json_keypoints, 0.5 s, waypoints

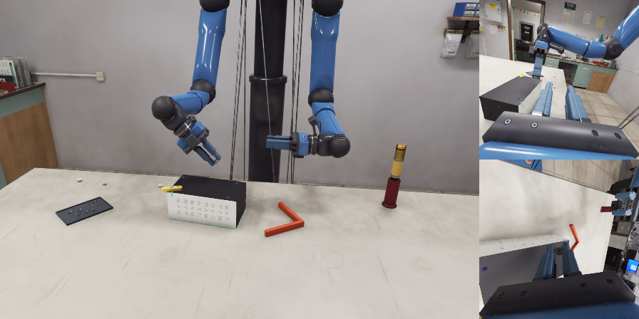R 532 -140 163, -5 68 -74, -16 72 67, 17. L 451 35 202, 0 -100 1, -100 0 0, 27. Base. Camera 1563 54 609, -91 -10 -39, -11 99 1
{"right": {"points": [538.0, -221.3, 251.2, 534.8, -153.5, 150.5, 529.0, -126.9, 175.4]}, "left": {"points": [451.7, 154.8, 201.2, 427.5, 34.9, 201.9, 474.9, 34.7, 202.1]}, "base": [0.0, 0.0, 0.000]}

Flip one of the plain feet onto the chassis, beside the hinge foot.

{"right": {"points": [594.1, -248.4, 260.4, 597.9, -249.3, 139.5, 589.3, -219.7, 143.0]}, "left": {"points": [451.5, 154.8, 201.2, 427.4, 34.9, 202.0, 474.8, 34.8, 202.1]}, "base": [0.0, 0.1, 0.000]}
